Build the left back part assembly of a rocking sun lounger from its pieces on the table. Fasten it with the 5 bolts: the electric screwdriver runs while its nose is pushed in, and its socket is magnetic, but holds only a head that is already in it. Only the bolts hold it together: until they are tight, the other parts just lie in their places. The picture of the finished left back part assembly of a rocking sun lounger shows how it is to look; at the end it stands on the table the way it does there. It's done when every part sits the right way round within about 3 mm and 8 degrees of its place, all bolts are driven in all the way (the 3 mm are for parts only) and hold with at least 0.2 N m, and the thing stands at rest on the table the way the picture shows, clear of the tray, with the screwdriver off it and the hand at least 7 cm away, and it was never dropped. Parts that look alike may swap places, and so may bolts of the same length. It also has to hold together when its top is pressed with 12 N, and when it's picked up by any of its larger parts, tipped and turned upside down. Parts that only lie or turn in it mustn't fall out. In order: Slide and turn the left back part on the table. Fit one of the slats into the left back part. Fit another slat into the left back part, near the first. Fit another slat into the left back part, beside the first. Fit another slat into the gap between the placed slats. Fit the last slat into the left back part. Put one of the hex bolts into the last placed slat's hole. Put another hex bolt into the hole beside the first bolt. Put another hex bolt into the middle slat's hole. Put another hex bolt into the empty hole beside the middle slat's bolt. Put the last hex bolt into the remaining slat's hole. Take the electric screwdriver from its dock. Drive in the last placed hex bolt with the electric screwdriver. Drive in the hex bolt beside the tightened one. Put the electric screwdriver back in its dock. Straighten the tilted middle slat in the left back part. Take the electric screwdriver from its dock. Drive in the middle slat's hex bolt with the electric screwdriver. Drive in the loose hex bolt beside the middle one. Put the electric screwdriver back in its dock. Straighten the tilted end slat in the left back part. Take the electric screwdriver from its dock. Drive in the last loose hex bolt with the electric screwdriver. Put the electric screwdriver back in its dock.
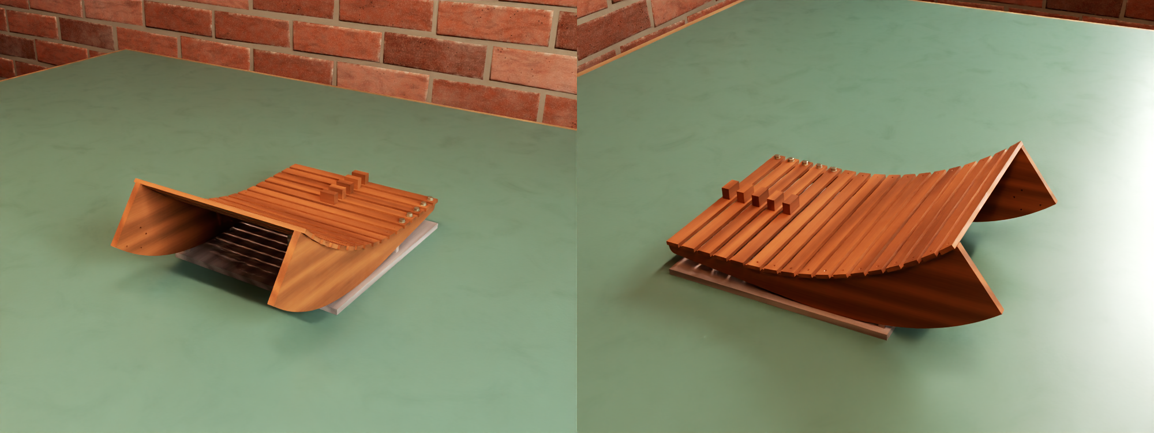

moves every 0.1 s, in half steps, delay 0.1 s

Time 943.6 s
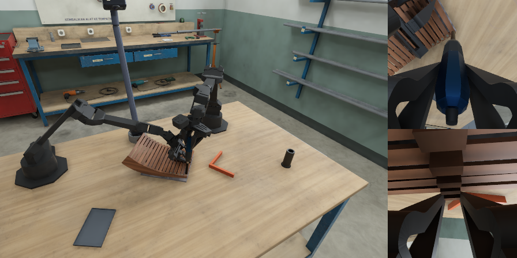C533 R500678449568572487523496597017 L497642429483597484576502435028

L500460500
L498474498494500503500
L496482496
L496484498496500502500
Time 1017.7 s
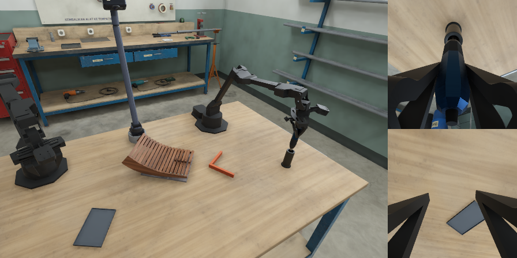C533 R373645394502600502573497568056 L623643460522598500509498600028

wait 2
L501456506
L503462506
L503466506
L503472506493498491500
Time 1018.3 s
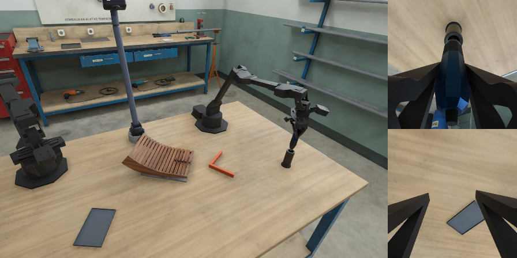C533 R373645394502600502573497568056 L623643460522598500509499600028

L505476506
L505478506
L506480504
L504486504493500493500
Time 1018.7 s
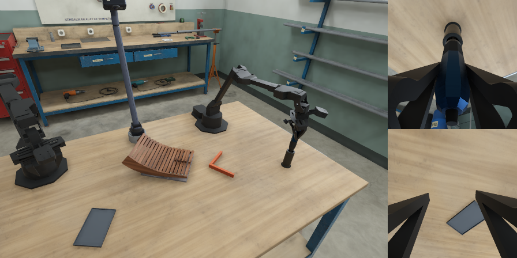C533 R373645394502600502573497568056 L623647461522598500509498600028

L506490502
L506482502
hold
L504470504494498496500
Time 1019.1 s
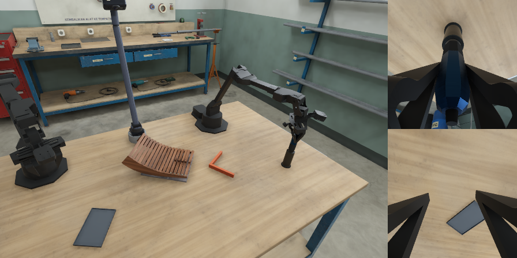C533 R373645394502600502573497568056 L623650460523597499509499600028

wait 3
L504470502
L502468500494500496500
L500468498494500496525
hold
L500468496
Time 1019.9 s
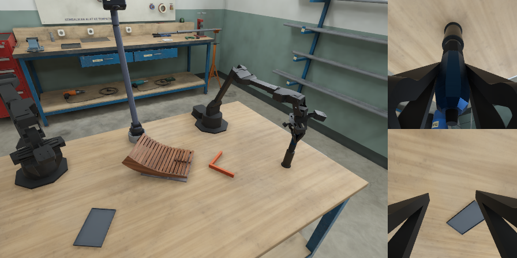C533 R373645394502600502573497568056 L623650461523597499509499600032

hold
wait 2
L500460496493500493500
L496438496491502493500
L490416495491502491503
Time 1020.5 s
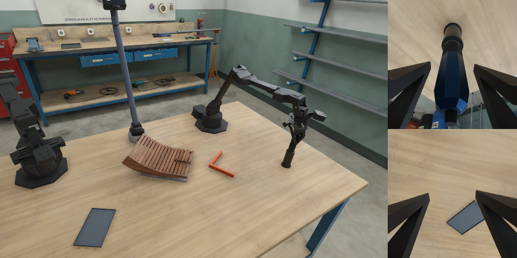C533 R373645394502600502573497568056 L623650461522597500509498600053

L486392495
L484380497
L484386497493502493500
L486394499494502496500
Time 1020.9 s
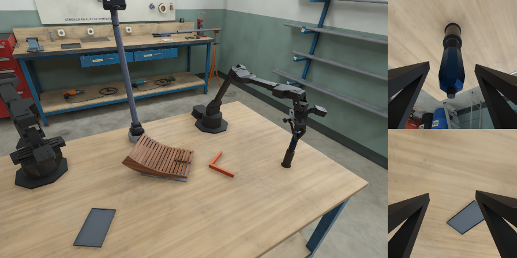C533 R373645394502600502573497568056 L621642461523597499509499600056

L488402499
L490418499
L492440497
hold
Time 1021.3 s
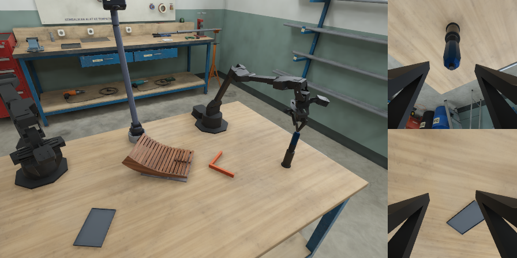C533 R373645394502600502573497568056 L620631461523597499509499600056

hold
hold
hold
hold
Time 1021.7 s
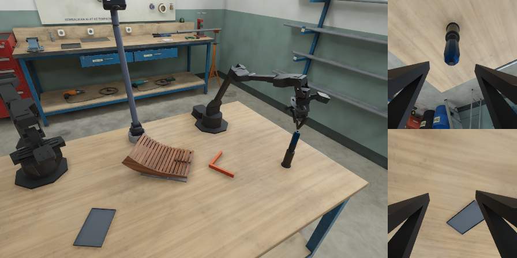C533 R373645394502600502573497568056 L619629461523597499509499600056

hold
hold
hold
hold
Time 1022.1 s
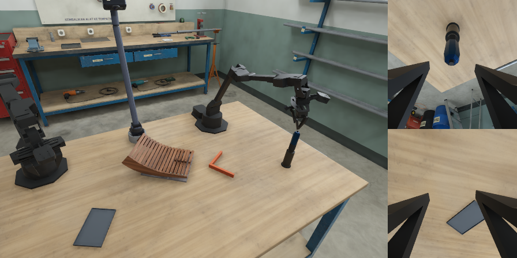C533 R373645394502600502573497568056 L619629461523597499509499600056

hold
hold
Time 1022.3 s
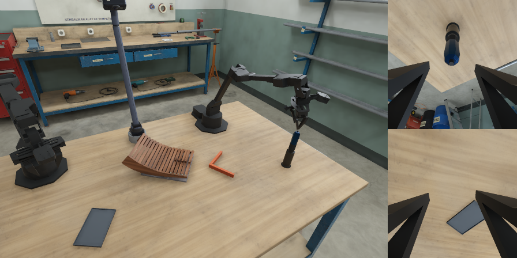C533 R373645394502600502573497568056 L619629461523597499509499600056

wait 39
L498480496496500498500
done
